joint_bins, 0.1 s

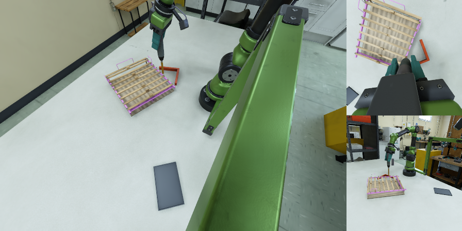R joints -12 -12 -9 124 -16 58 -19, 330 19 229, 32 4 -95, 12 -99 0, 35. Camera 12 444 528, 23 -41 -88, -87 -49 0

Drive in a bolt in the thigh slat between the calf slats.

128 128 128 128 128 128 127 0
